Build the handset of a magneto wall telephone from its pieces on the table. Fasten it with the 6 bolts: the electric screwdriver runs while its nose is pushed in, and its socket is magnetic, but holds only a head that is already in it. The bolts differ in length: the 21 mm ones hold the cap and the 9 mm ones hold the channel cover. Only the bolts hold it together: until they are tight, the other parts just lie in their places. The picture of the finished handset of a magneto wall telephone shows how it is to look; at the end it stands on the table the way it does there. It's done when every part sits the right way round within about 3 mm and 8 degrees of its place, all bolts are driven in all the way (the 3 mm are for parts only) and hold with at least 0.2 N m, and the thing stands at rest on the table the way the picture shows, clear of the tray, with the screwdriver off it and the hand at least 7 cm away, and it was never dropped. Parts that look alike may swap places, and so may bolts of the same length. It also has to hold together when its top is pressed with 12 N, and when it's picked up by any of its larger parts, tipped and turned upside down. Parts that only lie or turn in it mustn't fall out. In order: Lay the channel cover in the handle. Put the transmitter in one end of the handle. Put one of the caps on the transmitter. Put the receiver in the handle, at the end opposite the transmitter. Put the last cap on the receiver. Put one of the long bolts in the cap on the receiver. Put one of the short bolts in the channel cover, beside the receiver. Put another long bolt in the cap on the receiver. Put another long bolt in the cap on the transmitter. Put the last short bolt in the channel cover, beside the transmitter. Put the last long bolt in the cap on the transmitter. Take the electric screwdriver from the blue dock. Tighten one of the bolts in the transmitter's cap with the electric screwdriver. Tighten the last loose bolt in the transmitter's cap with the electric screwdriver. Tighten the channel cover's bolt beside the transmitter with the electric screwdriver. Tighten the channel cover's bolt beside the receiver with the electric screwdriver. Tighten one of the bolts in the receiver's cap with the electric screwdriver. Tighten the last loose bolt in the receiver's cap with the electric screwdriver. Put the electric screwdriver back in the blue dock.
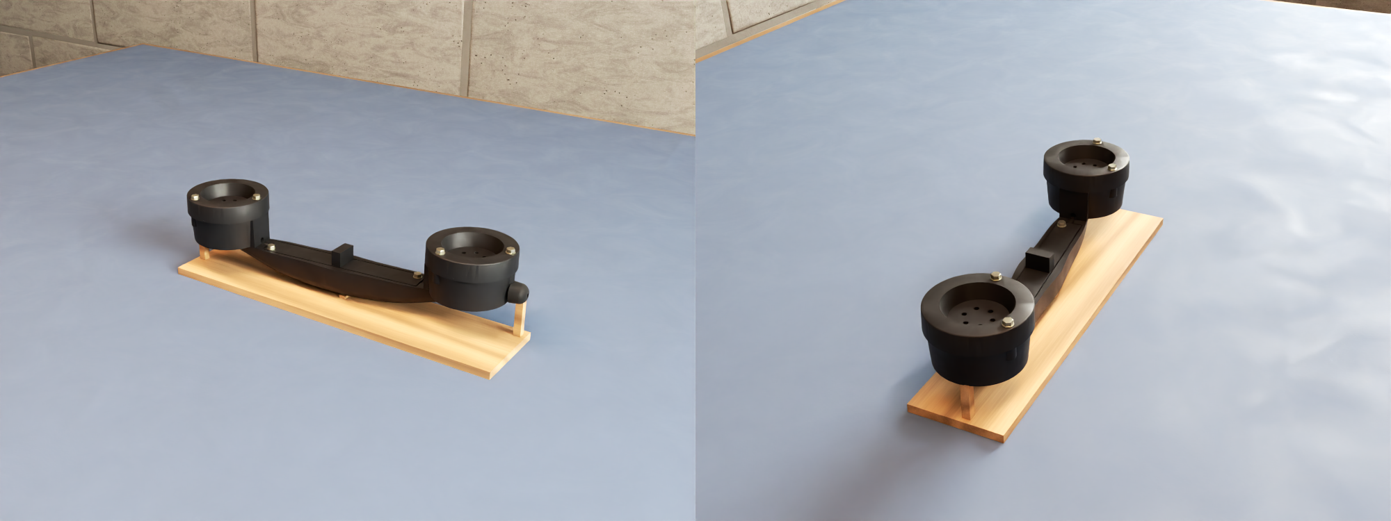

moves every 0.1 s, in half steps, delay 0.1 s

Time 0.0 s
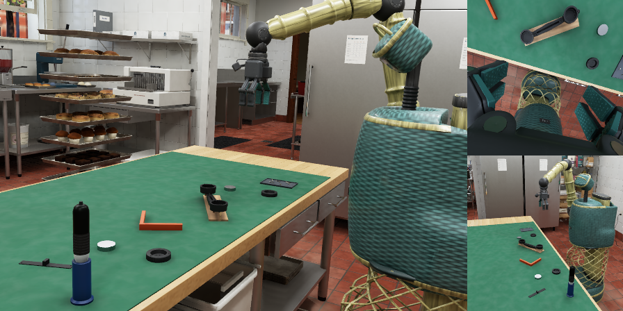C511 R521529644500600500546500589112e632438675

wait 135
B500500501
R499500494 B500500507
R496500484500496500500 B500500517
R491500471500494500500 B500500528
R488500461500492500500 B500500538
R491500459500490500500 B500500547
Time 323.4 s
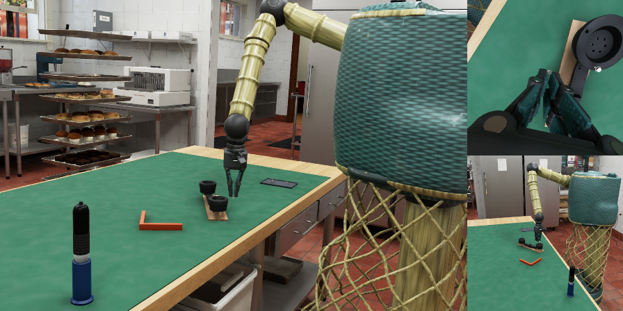C511 R507605648500600508400500498006e537445699

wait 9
R496500500
R490502498
R481504493e496514506
R470506492
R461508492
R458510491
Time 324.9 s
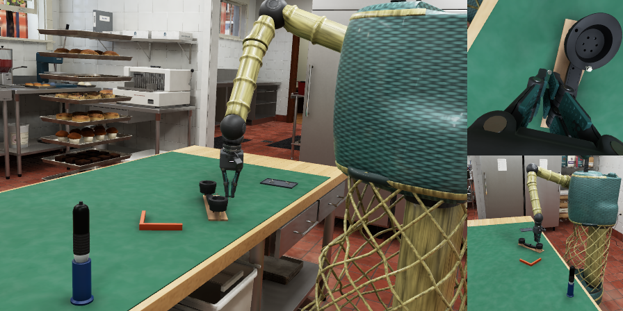C511 R502606647501600508400501498006e535449699

R463510491
R470510492
R478510495499500503500
R489508496
hold
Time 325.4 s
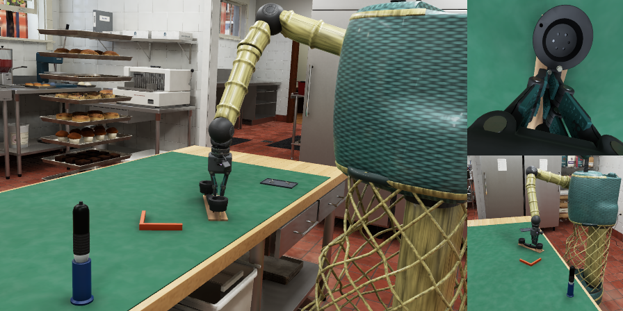C511 R494609645500600508400500498006e533454698

R500500500
hold
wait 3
R499502498
R499504498
R499506498
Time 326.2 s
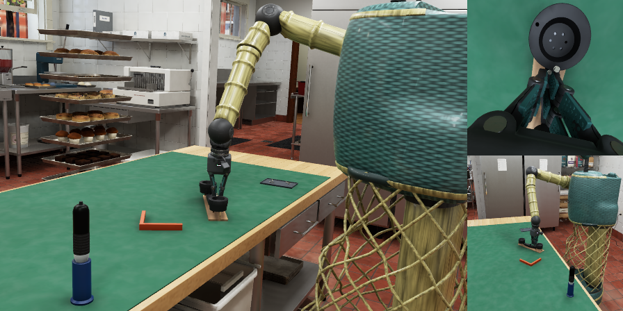C511 R493610644500600508400500498006e533454698

R501504497
R502504499
R500504500
R500504500
hold
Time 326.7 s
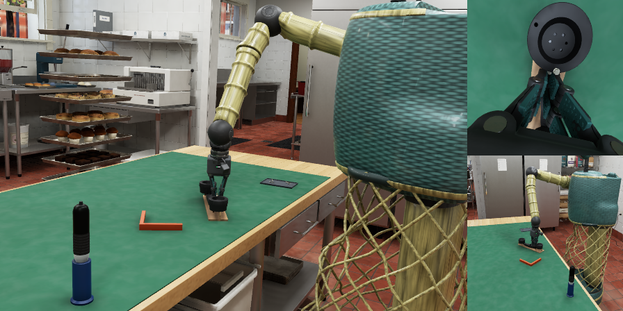C511 R493611644500600508400500498006e532455697

R500500500
hold
hold
hold
hold
hold
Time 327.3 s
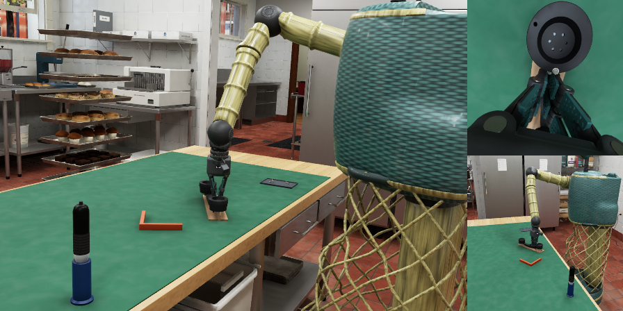C511 R493611644500600508400500498006e532455697

hold
R502500499
R501500497
R501502497
R500502496
hold
R499500498497500499500
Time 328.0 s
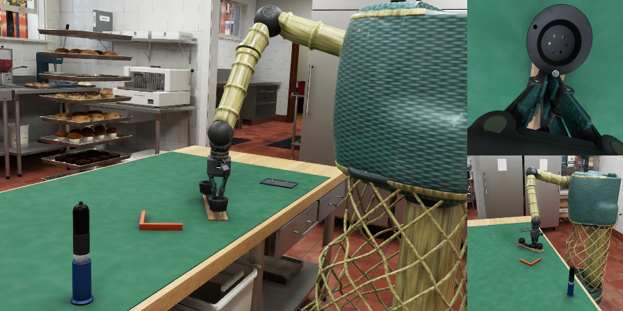C511 R493611644500600508400500498006e532455696

R500502500495500498500
R500502500493500499500
R500502500491500500500
R500502500489500501500
R499502503491500500500
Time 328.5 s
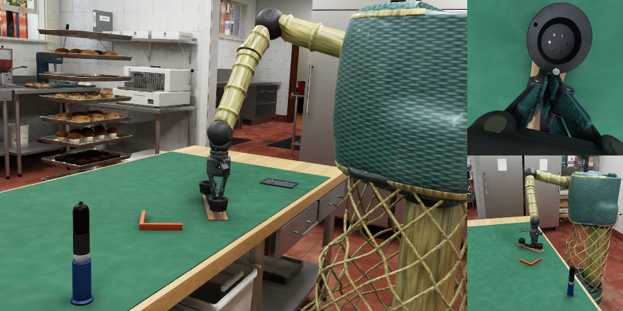C511 R493612644500600501400500498006e534458703

R499502503494500501500
R500504500
hold
R500502500
hold
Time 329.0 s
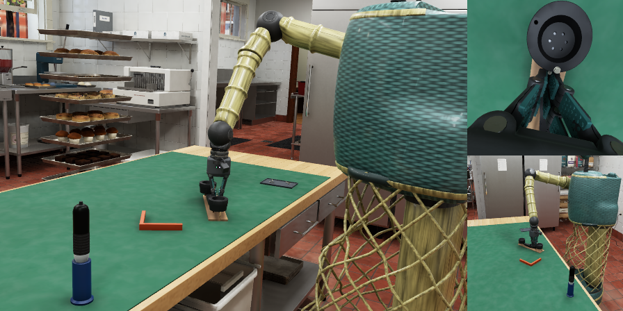C511 R493612644500600498400500497006e535459705

hold
hold
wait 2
R500500500499500498514
R500500500499500498508
hold
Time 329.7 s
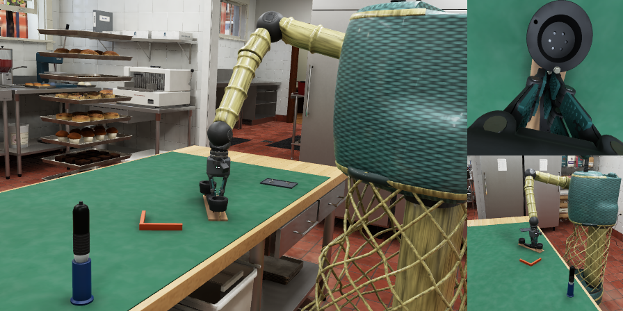C511 R493612644501600498400501498020e535460706

hold
hold
R500496500
R500488500500500500505
R500480500
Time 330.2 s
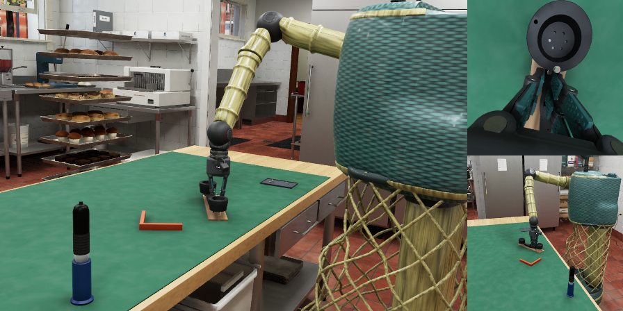C511 R493611644501600498400501498015e535459706

R501474497500500500518
R501468497e511478510
R500466500500500500505
R500472500
R502482499
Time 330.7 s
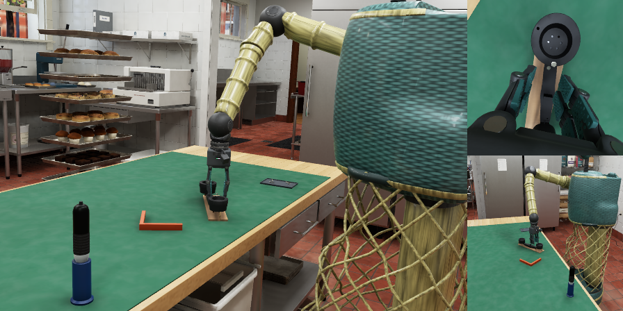C511 R493603644500600498400500498040e538453707

hold
R500498500
hold
hold
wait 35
R501500502500502500500
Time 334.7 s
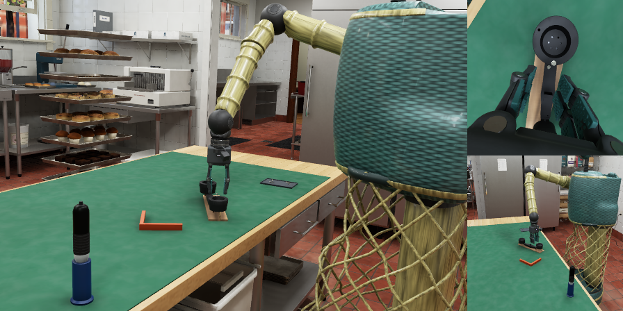C511 R493602644501600498400501498040e538452708

R504498509503506501500
R507496519504512500500
R515494531506522499500e505480497
R519494540509528500500
R522494545511532499500
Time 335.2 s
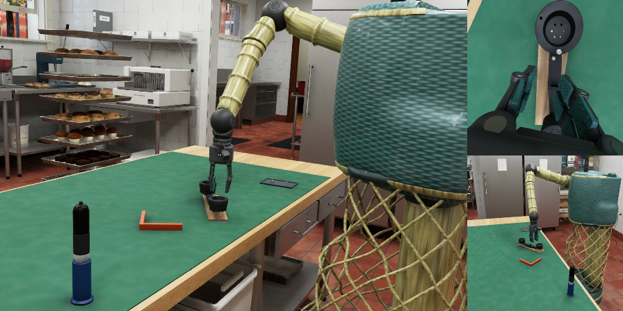C511 R496601651500600503401500513040e539447706

R523494544512534497500e506476490
R523494544512534497500
R522494547512532497500
R522494545511532495500e506486499
R521494543510534493500
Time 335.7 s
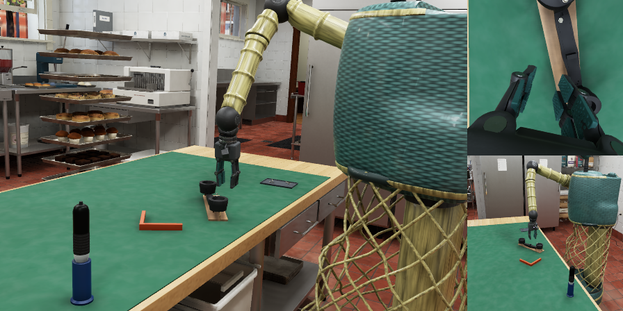C511 R503600663506599512410500544040e541441705

R519494544510534493500
R521494548510534493500
R522496547510534493500e509496514
R523496544509532491500
R523496544509532491500
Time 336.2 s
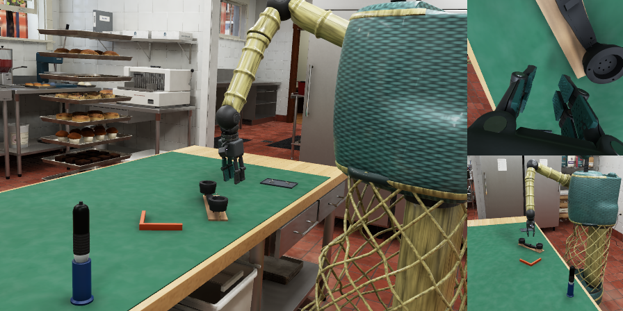C511 R508599676517597517429500570040e544439708

R522496545509534491500
R523498544506534490500e513506527
R524498546506532490500
R524500546506532490500
R523500544506534488500e514512533
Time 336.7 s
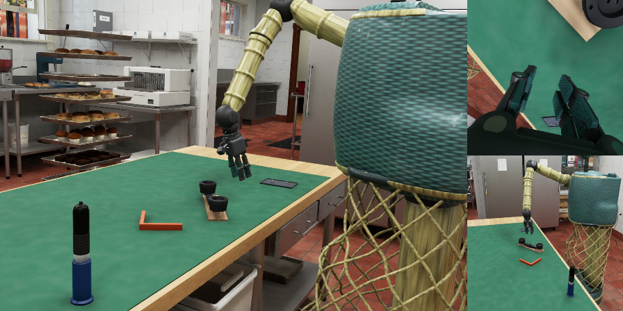C511 R515598689531594516455500589040e547440714

R522500545506534488500
R521500548504534489500
R522500545504532489500
R522500545503532488500e522518541
R523502542501534488500
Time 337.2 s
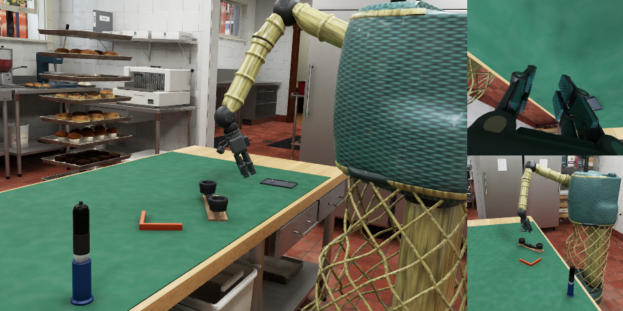C511 R521598701545589507485500599040e552444724

R521502543501534488500
R522502545501532488500
R521504543499532489500
R521504543497534488500
R522506545498534487500e531526547
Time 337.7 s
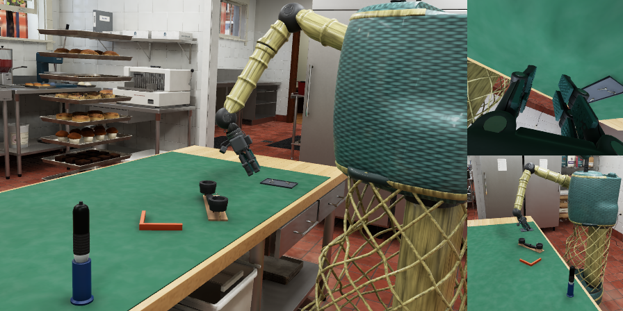C511 R527599713553584490518501598040e559449735

R523506544499534489500
R523504542497532490500
R521504543495532489500
R522504545495534489500
R522504545495534489500
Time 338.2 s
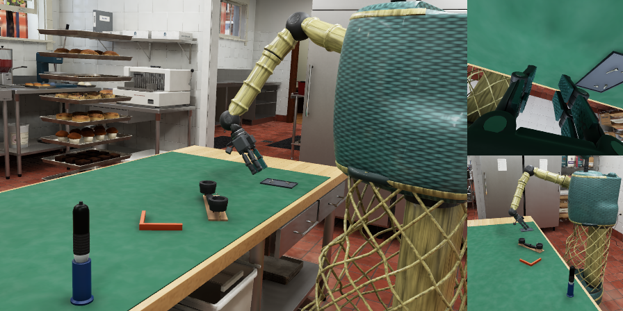C511 R533600726555578470548500588040e568456747

R523506542493532490500
R520508541494532492500e546532545
R519508544494534492500
R521510543491534491500
R521508543492532493500
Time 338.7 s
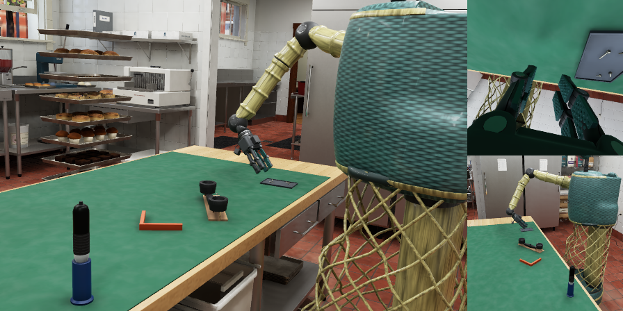C511 R538602738548570448573500568040e580464759

R520506541492532493500
R520508541490534494500
R523510542490534494500
R521512543491534495500
R520514541489534496500
